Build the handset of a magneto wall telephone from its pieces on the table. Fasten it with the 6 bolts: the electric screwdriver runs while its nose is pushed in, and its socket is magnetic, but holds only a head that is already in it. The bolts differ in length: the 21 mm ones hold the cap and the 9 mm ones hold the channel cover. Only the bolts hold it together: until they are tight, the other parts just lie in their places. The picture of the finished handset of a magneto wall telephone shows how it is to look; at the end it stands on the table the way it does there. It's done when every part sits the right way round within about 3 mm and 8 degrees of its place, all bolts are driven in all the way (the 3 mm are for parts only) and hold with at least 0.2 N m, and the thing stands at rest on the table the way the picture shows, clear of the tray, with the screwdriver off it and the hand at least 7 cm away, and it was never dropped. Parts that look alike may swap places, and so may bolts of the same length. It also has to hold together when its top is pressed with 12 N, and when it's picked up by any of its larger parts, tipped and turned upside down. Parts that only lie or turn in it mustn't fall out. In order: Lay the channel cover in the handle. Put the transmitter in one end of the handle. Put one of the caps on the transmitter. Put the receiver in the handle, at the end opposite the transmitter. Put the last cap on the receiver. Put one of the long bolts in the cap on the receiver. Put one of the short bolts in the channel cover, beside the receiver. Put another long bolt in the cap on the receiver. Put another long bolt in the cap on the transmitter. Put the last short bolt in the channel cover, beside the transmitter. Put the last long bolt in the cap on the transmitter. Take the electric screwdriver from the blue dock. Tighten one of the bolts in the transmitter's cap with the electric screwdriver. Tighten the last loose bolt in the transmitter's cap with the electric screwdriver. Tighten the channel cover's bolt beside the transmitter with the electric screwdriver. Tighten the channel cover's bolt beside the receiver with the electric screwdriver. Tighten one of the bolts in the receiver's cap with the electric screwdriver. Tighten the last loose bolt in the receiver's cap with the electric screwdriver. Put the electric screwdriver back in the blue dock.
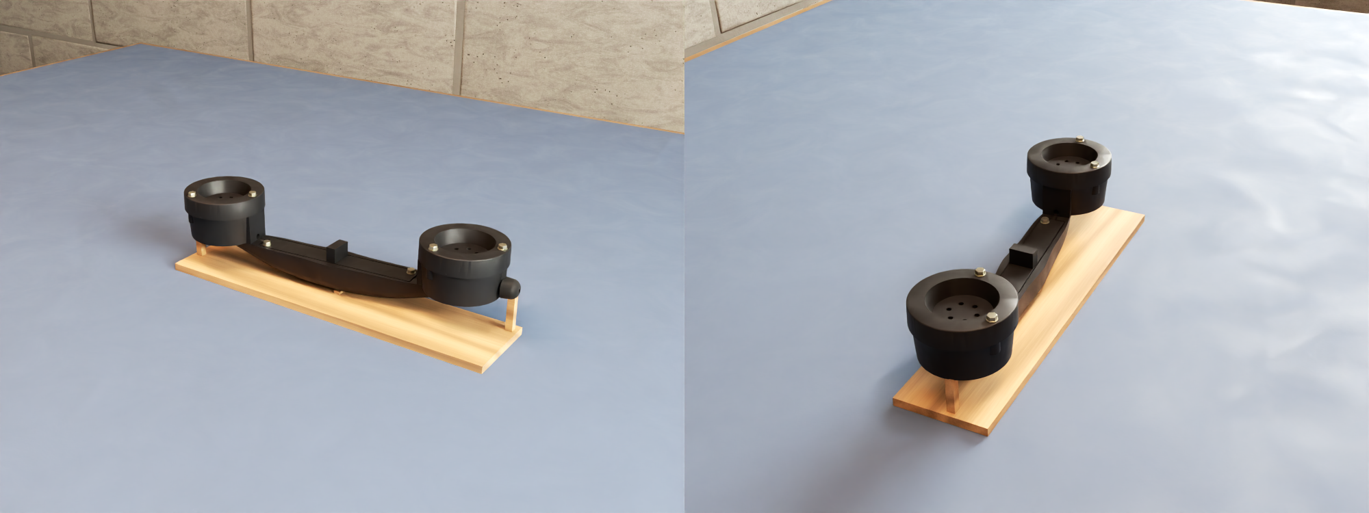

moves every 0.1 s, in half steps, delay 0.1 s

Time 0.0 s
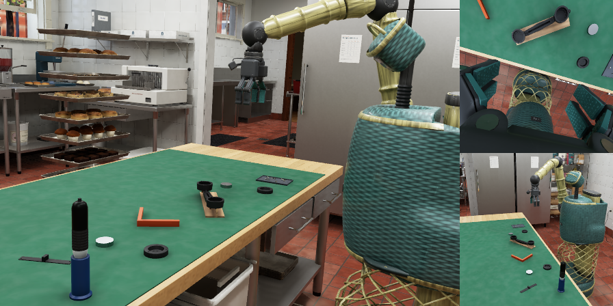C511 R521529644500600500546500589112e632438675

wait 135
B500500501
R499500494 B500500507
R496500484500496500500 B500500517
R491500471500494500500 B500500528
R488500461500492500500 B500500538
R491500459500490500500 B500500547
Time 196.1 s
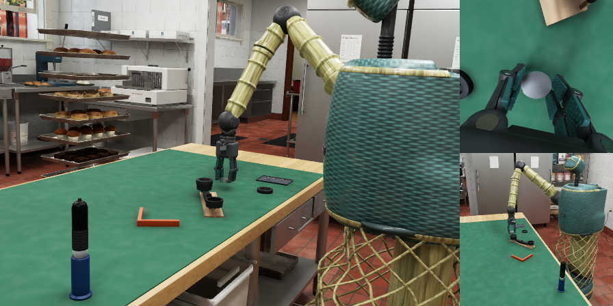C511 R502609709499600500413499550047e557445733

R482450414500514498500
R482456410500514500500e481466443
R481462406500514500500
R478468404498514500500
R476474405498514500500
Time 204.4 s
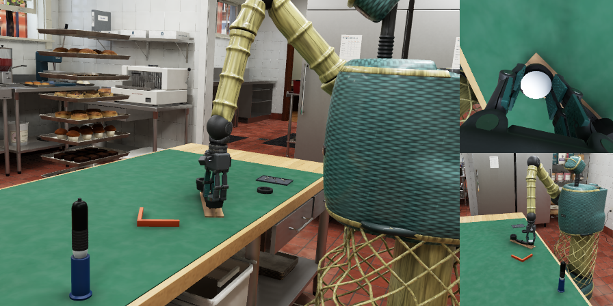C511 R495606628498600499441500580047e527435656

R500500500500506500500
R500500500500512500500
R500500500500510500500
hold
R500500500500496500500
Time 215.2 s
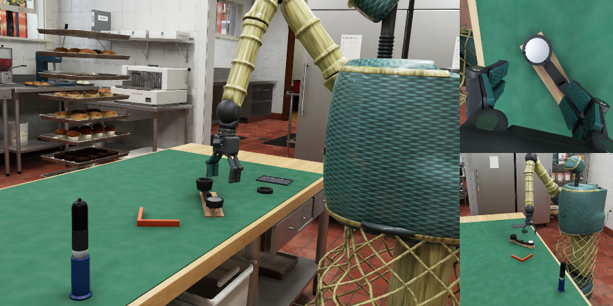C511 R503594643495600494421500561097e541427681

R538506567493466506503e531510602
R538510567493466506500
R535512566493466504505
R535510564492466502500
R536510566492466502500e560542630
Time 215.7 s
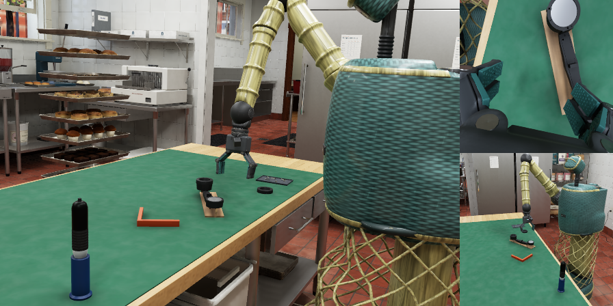C511 R513597661495599484405500532106e553434714

R536512568492466502500e561538607
R535512564492466502500e564542602
R535514564492466502500e569546597
R538516567492466500500e571546586
R538518567491466498500
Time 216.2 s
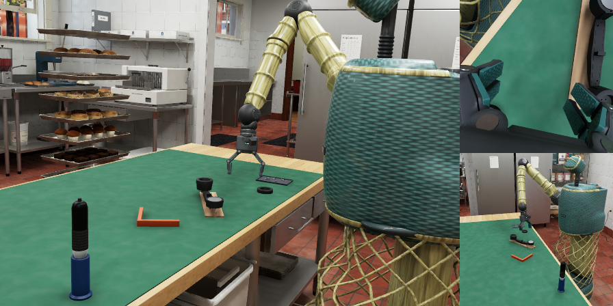C511 R523601680500596474400499499106e572446743

R535516566493466497500e587568593
R536518566493466497500
R535520566493466497500
R535520564493466495500
R535520564493466495500
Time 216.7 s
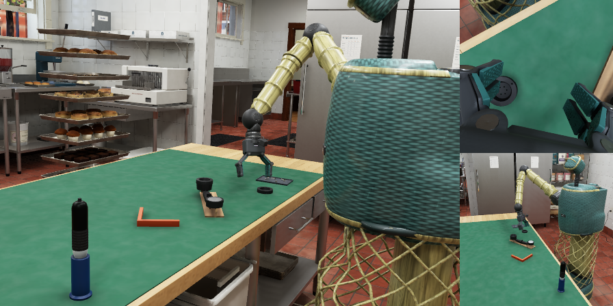C511 R533606698511594467406499466106e596467766

R535520562493466495500
R533516556495470495500e523518513
R524512542497478497500e499494496
R512506524499486496500
R505502511
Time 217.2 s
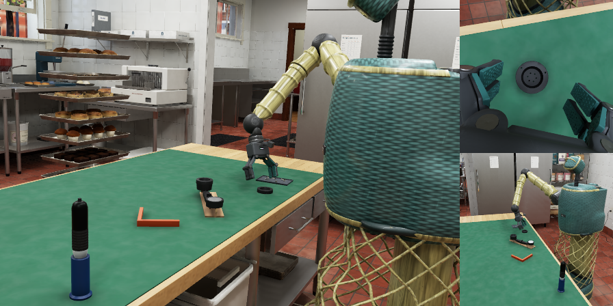C511 R541611711522591465417499445106e603473770

R501498504
R500498500502500500500
hold
hold
hold
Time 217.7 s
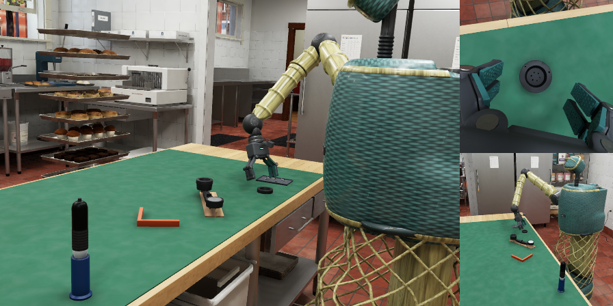C511 R541611711523591466417500444106e603472770

hold
hold
hold
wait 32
R500494500e497488497
R500482500
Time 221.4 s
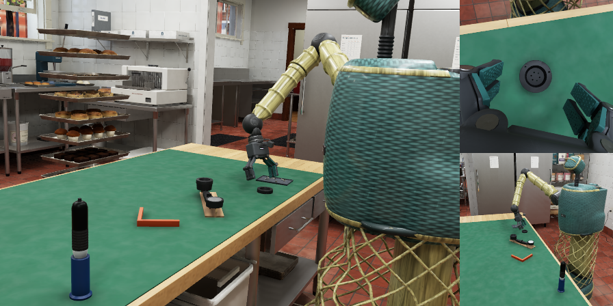C511 R541610711523591466417500444106e603471769

R500468498e498468500
R502458498e497456503
R502448500e495446505
R502442500e495442505
R500436498e495434507
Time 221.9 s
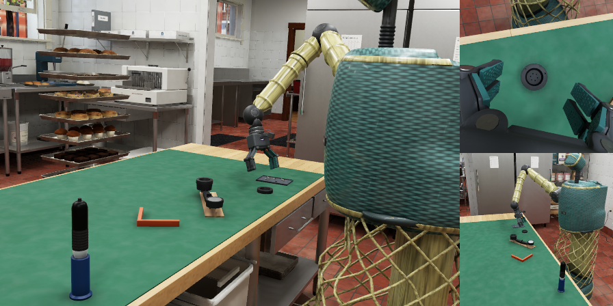C511 R541598711523591466417500444106e603459768

R500434498e494432510
R500432500e493430514
R500434500e490432519
R502440498e487436523
R502448498e486444528
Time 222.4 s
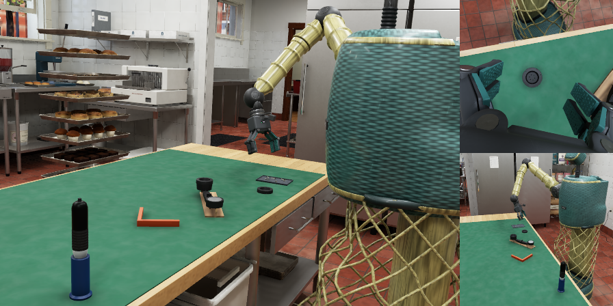C511 R541580711523591466417500444106e604442766

R500458500e484452530
R500468500e484464530
R502482500e484476528
R502494500e487488525
Re492496518
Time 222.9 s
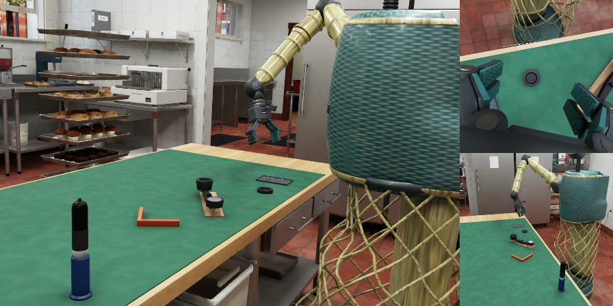C511 R541573711523591466417500444106e603434768

hold
hold
hold
hold
R500500498500500500496
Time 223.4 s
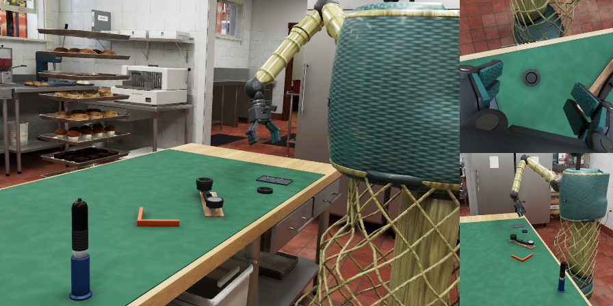C511 R541573711523591466417500444106e602434769

R501512496503498503500
R503528493508496506488
R506552492514494509500
R508574488522492514494e425504486
R507580486522492516500e439536504
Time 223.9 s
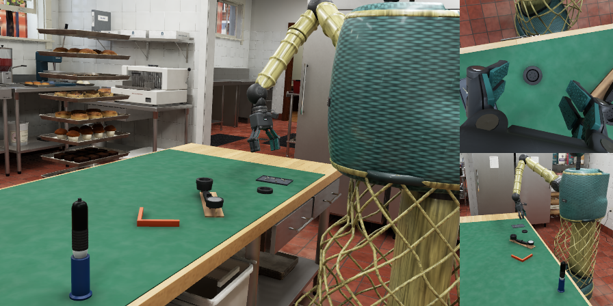C511 R542585710518596477420501440084e591434767

R506578488520492516500e442544507
R506578492518490516500e434544501
R504578491518490516500e449562510
R504574491518492516500
R505566495516494515500
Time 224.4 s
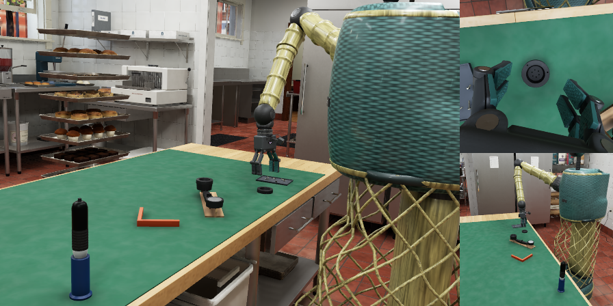C511 R543607707506600495425501434086e576451770

R504554499511496512500
R500540500e511560520
R500530498501500504500
R502524498501500504500
R502518500
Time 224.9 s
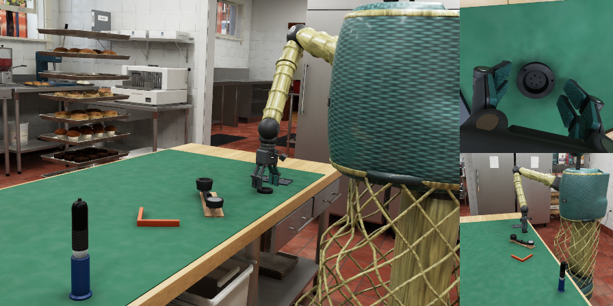C511 R544618707500600500426500432086e576466774

R500512500
R500508500
hold
hold
hold
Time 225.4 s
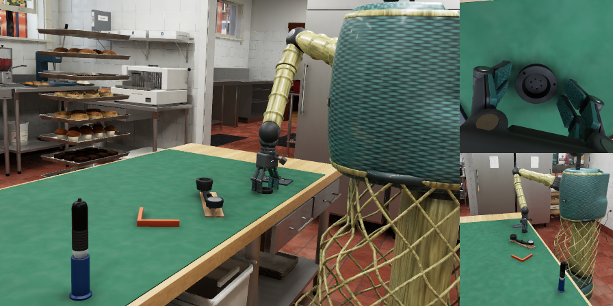C511 R544620707499600500426500432086e576468774

hold
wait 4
R500500498500500500460
R500500498500500500460
R500498500500500500460
R500498498500500500460
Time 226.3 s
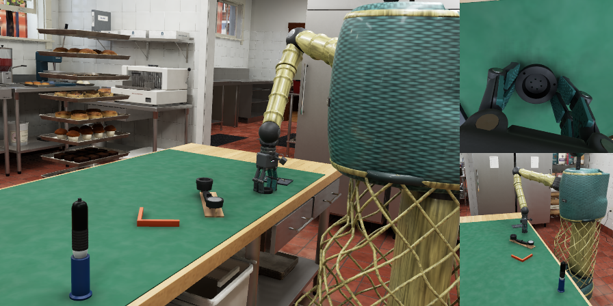C511 R544620707499600500426500432064e576467774

R502502500500500500490
R500500500500500500490
R500498500500500500490
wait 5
R500500498
hold
hold
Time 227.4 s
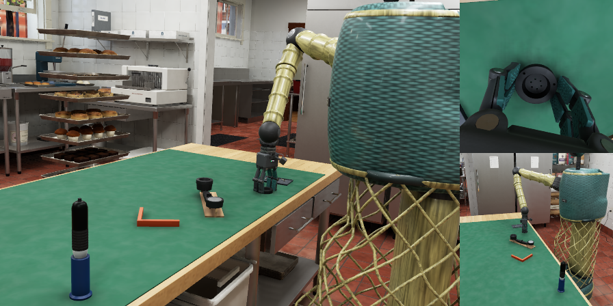C511 R544620707500600500426500432064e576468774

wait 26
R502496498
R500488498
R497476497500498500500
R493466487500492500500
R484462477502484500500
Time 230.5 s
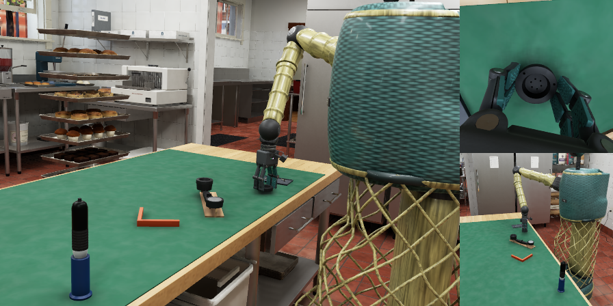C511 R543615706499600500428499430064e576463773

R477468464502476498500e446464469
R469474454500470498500
R466476450500468500500
R466478448500466500500
R467480446498466500500
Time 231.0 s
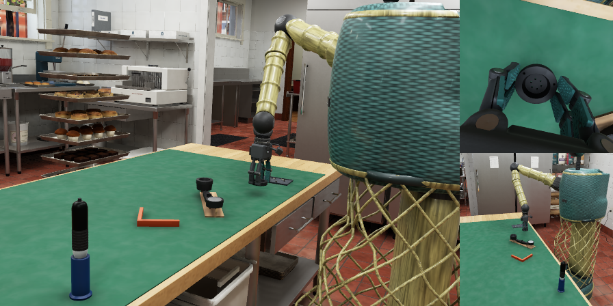C511 R535608694500600501450501413064e556453762

R465480446498466500500
R466478448500466500500e433468441
R466480448500466500500
R463482447500466500500
R463484447500466500500
